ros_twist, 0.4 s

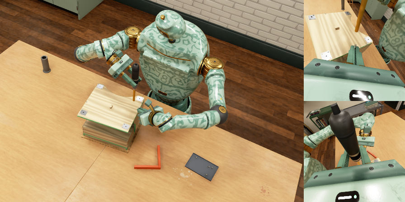R 523 -6 406, 9 89 -46, 100 -10 0, 31. L 543 37 251, -40 -76 -51, -88 48 -2, 2. Camera 1436 442 1442, -61 -24 -75, -45 89 8

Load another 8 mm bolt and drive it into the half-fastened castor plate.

right_twist: {linear: {x: 0.000, y: 0.000, z: 0.000}, angular: {x: 0.00, y: 0.00, z: 0.00}}
right_gripper: {position: 0.022}
left_twist: {linear: {x: -0.031, y: -0.074, z: 0.008}, angular: {x: -0.03, y: 0.06, z: 0.02}}
left_gripper: {position: 0.000}
